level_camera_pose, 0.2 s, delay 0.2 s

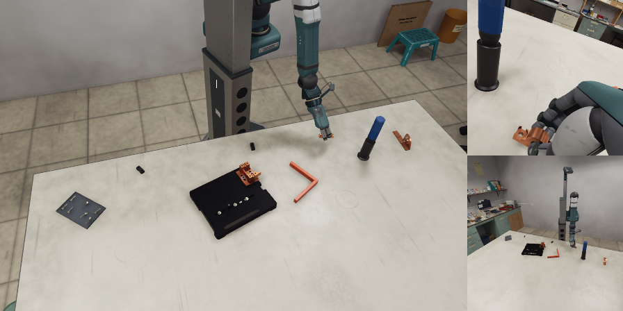R 387 997 962, 37 93 2, 2 1 -100, 10, tips 15 34 124, 24 59 125, 6 59 125. Base. Camera 1047, 0 76 65, 100 0 0
R597749490537593502502501400010t500500500i500500500m500500500 B500500500

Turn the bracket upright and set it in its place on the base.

R597746490537593502502501400000t500510497i499495499m499496498
